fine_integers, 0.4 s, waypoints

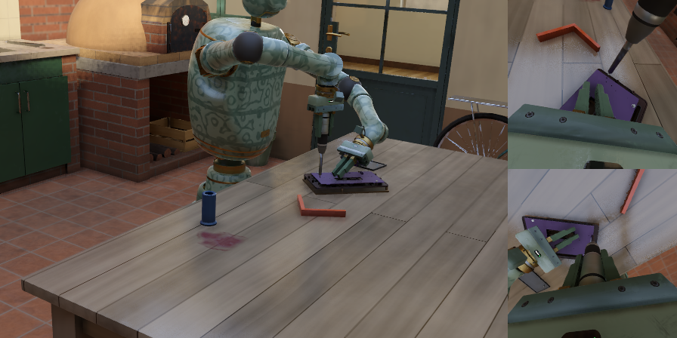R 472 -168 199, 0 0 -100, -42 -91 0, 31. L 518 -127 62, -23 -79 -57, -96 28 0, 12. Base. Camera 1324 -1947 692, -50 81 -30, 84 54 5
47233,-16791,19893,30655,-6738,47,3116,51763,-12689,6190,13672,-18185,7121,1164,0,0,0

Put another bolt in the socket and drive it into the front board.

47165,-16565,19315,30657,-6733,50,2126,51749,-12685,6200,13669,-18188,7127,1164,-4,0,1
